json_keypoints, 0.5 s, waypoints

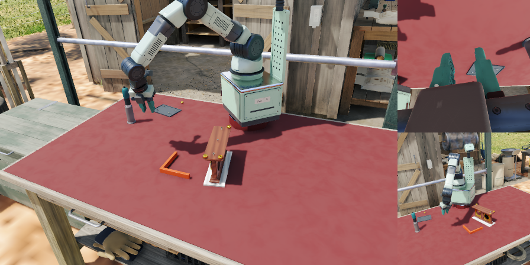R 491 23 187, -18 -31 -93, 87 -49 0, 30. Camera 602 1271 760, -22 -84 -50, -95 29 -7
{"arm": {"points": [512.9, 60.4, 299.1, 469.7, 34.8, 187.2, 513.3, 10.6, 187.1]}}

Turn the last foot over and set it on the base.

{"arm": {"points": [504.1, -77.0, 292.6, 444.9, -104.2, 188.3, 485.9, -139.2, 188.1]}}
